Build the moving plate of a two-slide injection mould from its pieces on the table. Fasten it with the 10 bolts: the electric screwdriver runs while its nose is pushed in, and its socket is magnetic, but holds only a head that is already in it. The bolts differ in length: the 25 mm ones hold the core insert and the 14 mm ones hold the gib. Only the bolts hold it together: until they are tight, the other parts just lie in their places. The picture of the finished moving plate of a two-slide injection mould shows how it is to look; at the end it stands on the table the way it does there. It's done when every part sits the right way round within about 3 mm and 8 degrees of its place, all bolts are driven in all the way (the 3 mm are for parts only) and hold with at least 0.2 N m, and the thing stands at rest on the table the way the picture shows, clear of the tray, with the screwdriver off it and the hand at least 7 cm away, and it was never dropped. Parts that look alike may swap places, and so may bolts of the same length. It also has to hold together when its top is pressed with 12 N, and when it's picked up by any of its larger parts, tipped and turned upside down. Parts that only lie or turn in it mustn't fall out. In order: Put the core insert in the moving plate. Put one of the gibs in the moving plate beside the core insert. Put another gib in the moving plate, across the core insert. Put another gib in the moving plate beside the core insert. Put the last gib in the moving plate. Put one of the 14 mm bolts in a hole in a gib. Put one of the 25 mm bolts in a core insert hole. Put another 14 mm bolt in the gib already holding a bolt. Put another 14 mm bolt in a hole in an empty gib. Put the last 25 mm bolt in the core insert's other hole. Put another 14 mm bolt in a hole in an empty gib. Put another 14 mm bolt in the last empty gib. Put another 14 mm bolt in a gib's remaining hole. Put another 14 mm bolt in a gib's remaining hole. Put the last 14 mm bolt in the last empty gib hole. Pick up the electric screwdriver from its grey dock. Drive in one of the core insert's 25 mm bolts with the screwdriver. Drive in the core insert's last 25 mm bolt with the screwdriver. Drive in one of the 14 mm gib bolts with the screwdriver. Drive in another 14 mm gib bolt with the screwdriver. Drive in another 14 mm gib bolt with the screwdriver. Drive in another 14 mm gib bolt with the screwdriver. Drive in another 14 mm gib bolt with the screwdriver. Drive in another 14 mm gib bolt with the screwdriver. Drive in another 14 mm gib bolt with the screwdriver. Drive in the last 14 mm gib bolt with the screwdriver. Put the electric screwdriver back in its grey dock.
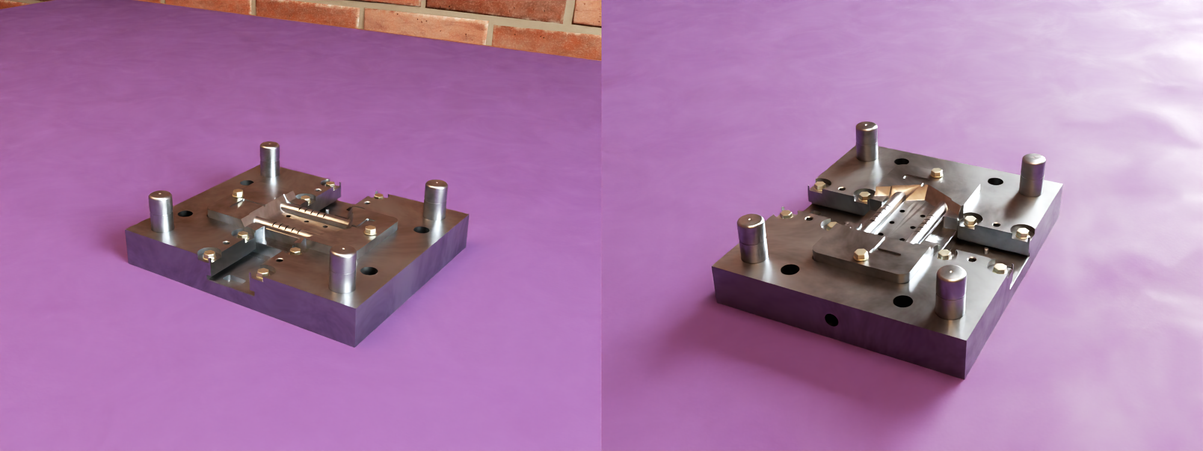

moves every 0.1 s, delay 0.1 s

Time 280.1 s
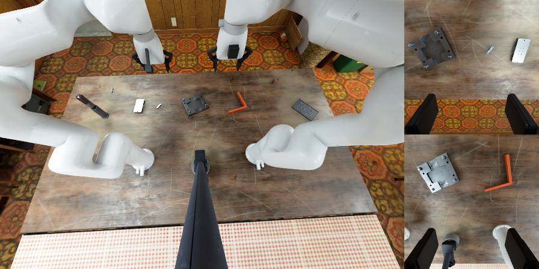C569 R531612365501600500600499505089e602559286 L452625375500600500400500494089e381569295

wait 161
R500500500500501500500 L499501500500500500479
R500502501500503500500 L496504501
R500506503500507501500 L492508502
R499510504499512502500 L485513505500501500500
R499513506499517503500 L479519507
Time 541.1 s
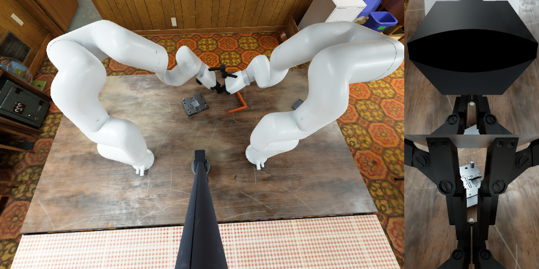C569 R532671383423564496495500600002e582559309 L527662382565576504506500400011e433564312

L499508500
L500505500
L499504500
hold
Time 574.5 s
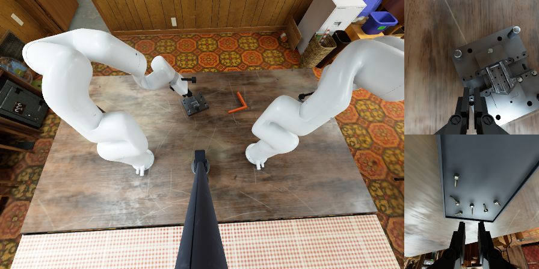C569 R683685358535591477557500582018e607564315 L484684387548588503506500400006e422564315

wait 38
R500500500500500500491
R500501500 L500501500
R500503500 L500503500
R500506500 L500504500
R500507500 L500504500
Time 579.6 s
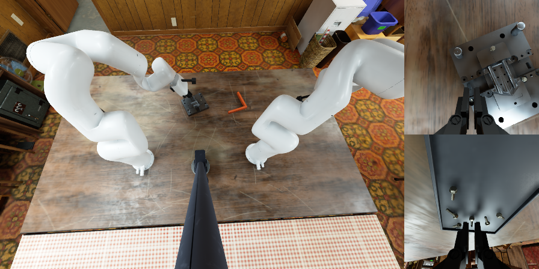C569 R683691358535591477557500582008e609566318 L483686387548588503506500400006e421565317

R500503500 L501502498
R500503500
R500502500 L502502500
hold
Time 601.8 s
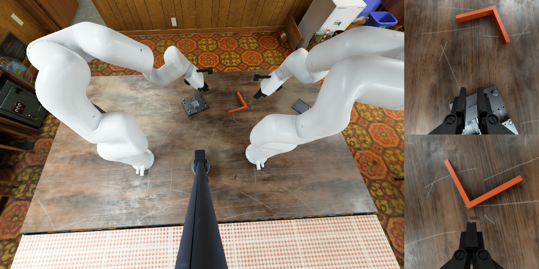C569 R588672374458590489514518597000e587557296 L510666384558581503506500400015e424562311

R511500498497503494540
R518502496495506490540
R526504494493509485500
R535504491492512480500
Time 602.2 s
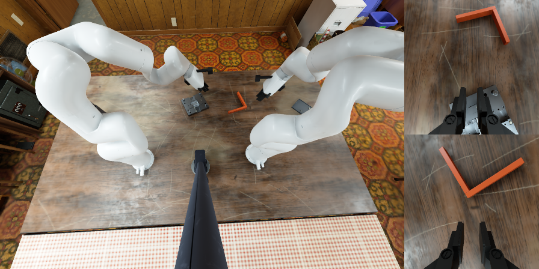C569 R596673372470594486526522594031e587557296 L510666384558581503506500400015e424562311

R543503490491514476500
R547503489492516473500
R547504490493516471500
R546506490494515472500
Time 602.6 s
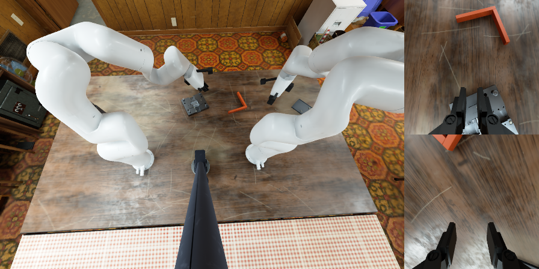C569 R615674368502598478554517583043e587557296 L510666384558581503506500400015e424562311

R541508491496513475500
R533508493498510480500
R524507495499507484500
R515507497499504490500
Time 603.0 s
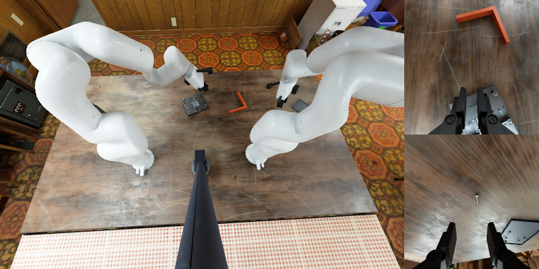C569 R628677365524593472568504573043e588557300 L510666384558581503506500400015e424562311

R507506498499502495500
R503505499
R501503500
R500502500
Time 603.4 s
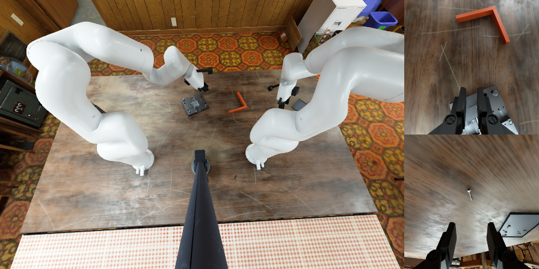C569 R631679364530591471571500571043e589558303 L510666384558581503506500400015e424562311

hold
hold
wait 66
R500500500500500500474
R500501500501498501500
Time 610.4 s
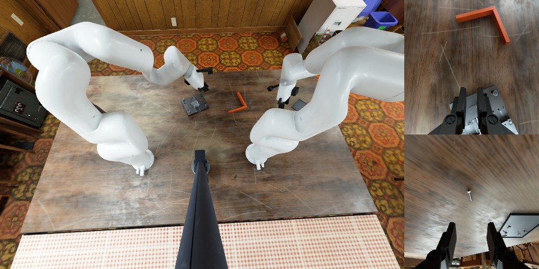C569 R631679364530591471571499571042e589558303 L510666384558581503506500400015e424562311

R499501501502495502500
R499503500502493503500
R499505501502492503500
R499507500502492503500
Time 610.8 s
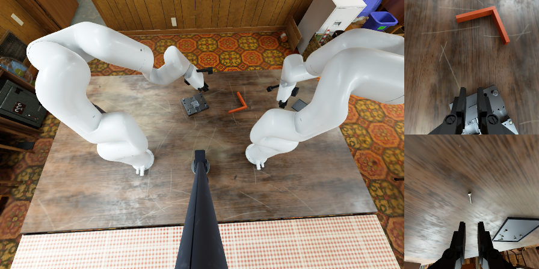C569 R631681365529593476564500577017e589557302 L510666384558581503506500400015e424562311

R499507501503492503500
R500508500503494502500
R500508499
R500508499
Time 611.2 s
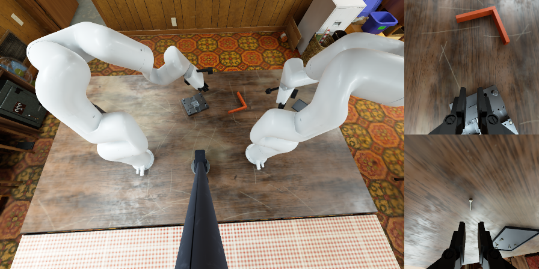C569 R630684365528594481557499582017e589557301 L510666384558581503506500400015e424562311

R500506499
R500505499
hold
R500501500
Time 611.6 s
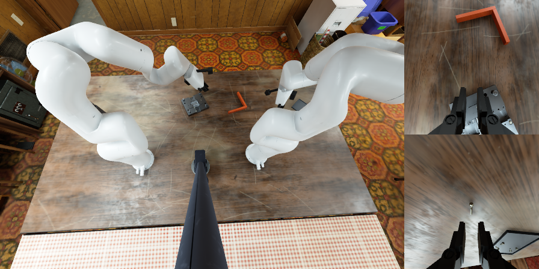C569 R630686364528594481557499582017e590558303 L510666384558581503506500400015e424562311

R500500501
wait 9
R500501500500499500492
R500502500
R499503500
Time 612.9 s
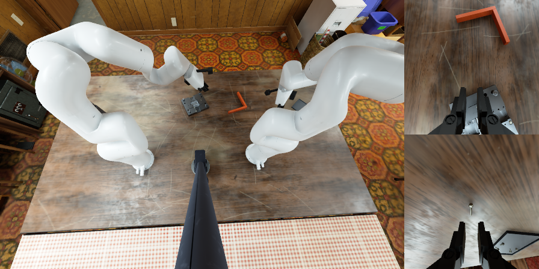C569 R630686365528594482556499583017e590558303 L510666384558581503506500400015e424562311

R499505500
R499507500
R500508499
R500507500
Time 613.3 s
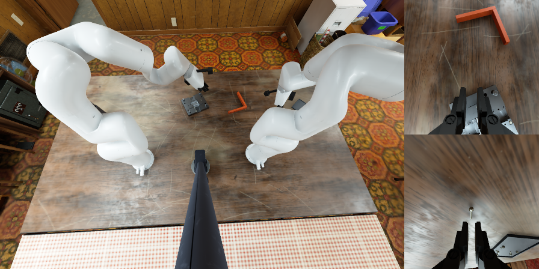C569 R630689365528594482556499583009e590558306 L510666384558581503506500400015e424562311

R500507500
R500506500
R500504500
R500503500
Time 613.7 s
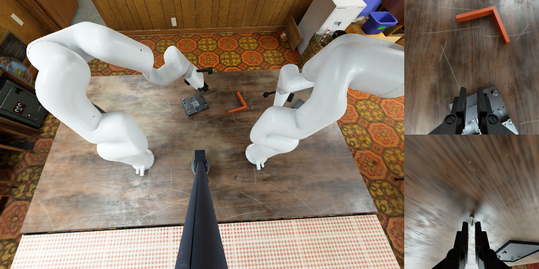C569 R630692365528594482556499583009e591559308 L510666384558581503506500400015e424562311

R500502500500501500500
R500502500
R500502501
R500502500
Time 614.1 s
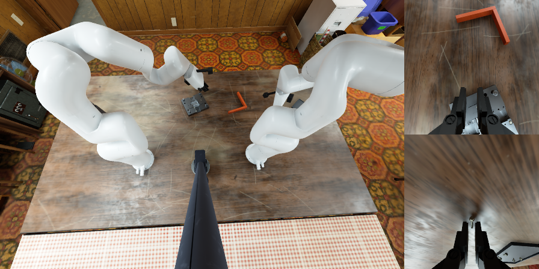C569 R630693365528594481557499582009e591559309 L510666384558581503506500400015e424562311

R500501500
R500502500
hold
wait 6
R500502499500500500495
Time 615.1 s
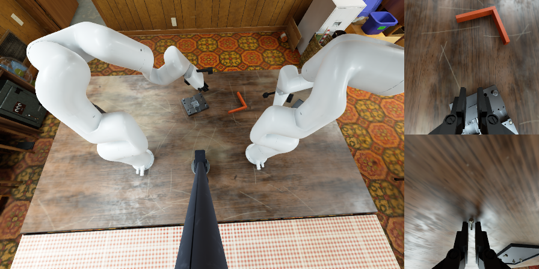C569 R630693365528594481557499582009e591559309 L510666384558581503506500400015e424562311

R500501499500500500495
R500501499500500500495
R500501500500500500493
hold
hold
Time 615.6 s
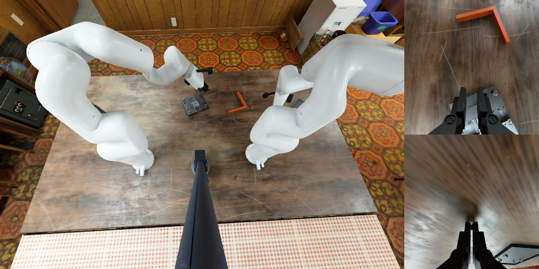C569 R630693365528594481557499582002e591559309 L510666384558581503506500400015e424562311

hold
hold
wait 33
R500500500 L501499500
R500497500 L504497500
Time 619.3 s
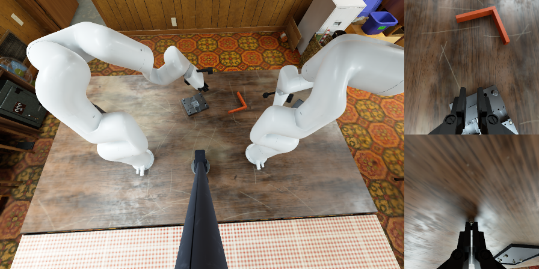C569 R630693365528594481557499582002e591559309 L510666384558581503506499400015e424562311

R500493500 L507495499500500499500
R499487501 L510494499
R496484502500499502500 L511493499500500499500
R489481505500498504500 L511493499500500498500
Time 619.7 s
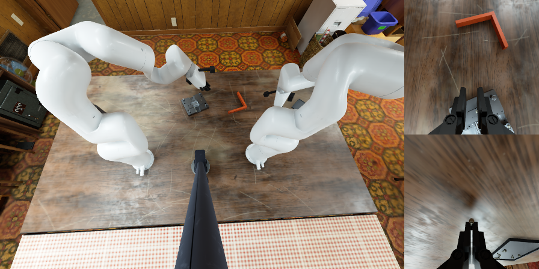C569 R629688365527595482557500582002e590558305 L514663384559581503506499400015e425563311

R481480508499498507500 L510494499
R473481514500496510500 L512493499501500498500
R466486517500494514500 L514493499501500498500
R459489521501493516500 L514493499500500498500
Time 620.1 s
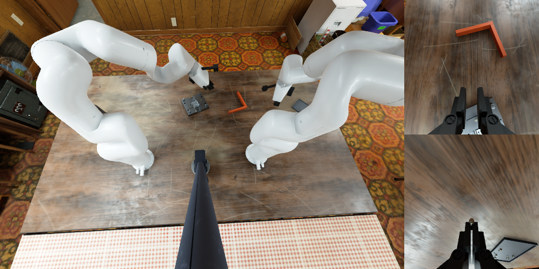C569 R619681370515597483551507586002e588557300 L519660383561579504506500400015e425563311

R454492523501493518500 L513493500
R451494524502492519500 L511494500500500499500
R451495523502492520500 L510496499500500498500
R452493521504492520500 L509497500
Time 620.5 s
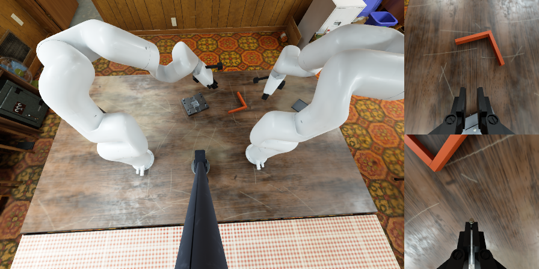C569 R599678380491599486538517591002e587557303 L524658383563578504506500400015e426563313

R451492519504491520500 L507499500
R452492514505492519500 L506500499500500499500
R448492510506492520500 L504501499
R446492504506492521500 L503502499
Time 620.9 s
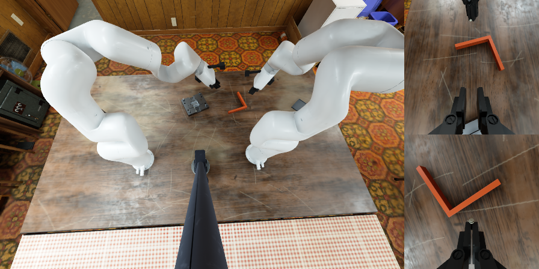C569 R577674386465593490521518596002e586558305 L526658383564577504506499400015e427564314

R446491500507492521500 L502502499
R445491497508492521500 L501503500
R445492496508493520500
R449493495508494519500 L500503500
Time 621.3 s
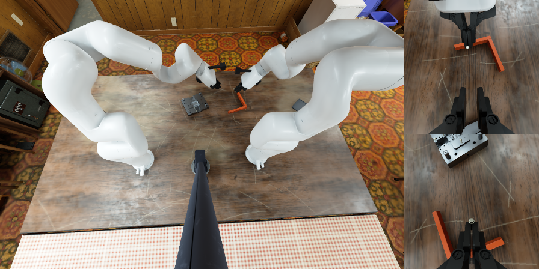C569 R554670385440580493504511599002e584558305 L527659383564577504506499400015e427564315

R452494494508494517500
R462498494506496514500 L500503500
R468501495505497511500 L500502500
R478504497503499507500
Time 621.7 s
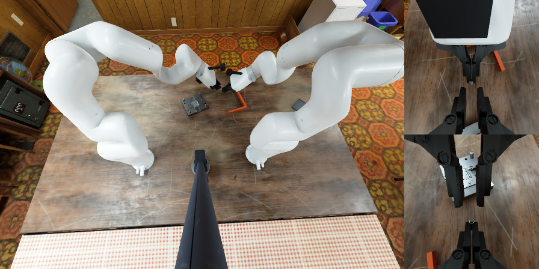C569 R537669383425566496496502600002e583558306 L527660383564577504506499400015e427565315

R484506498502500504500 L500500500
R491506498
R494504499 L500501500
R498502501
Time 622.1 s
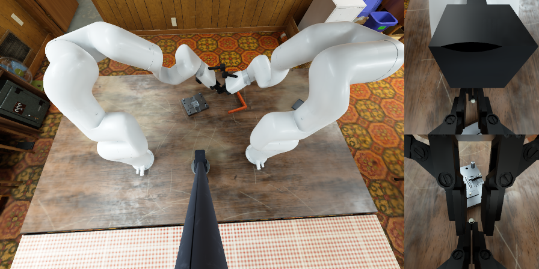C569 R532671383423564497496500600002e582559308 L527660383564577504506500400015e427565316

hold
hold
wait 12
L500501500500500500496
L500503499
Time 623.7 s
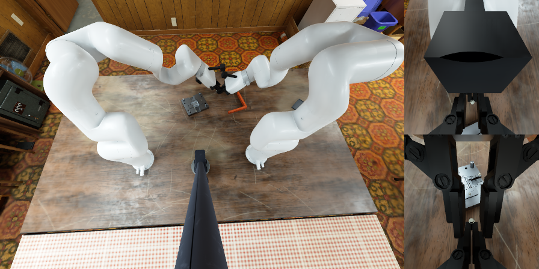C569 R531671383423564497496500600002e582559309 L527660383564577504506500400015e427565316

L500506499
L500508499
L500509500
L500508499
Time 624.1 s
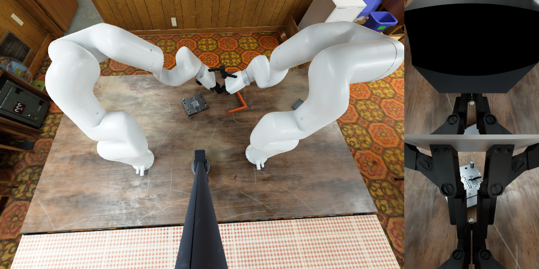C569 R531671383423564497496500600002e582559309 L527663382564577504506499400011e427566318

L500506499
L500503500
L499502501
L499502500
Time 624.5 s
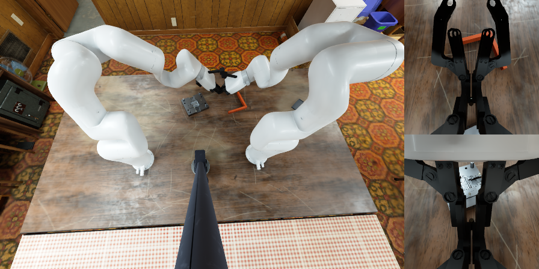C569 R531671383423564497496500600002e582559309 L527665382564577504506500400011e427567319

hold
L500502500
hold
L500501500
